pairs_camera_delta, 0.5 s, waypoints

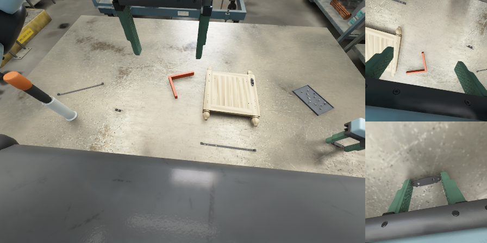R 585 85 488, 0 46 89, 85 47 -24, 51. L -29 -141 251, 0 46 89, -100 -8 4, 110. Base. Head 5 63. Camera 1248, 0 -46 -89

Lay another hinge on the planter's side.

R: position x=+0 y=-8 z=-13 grip=-3
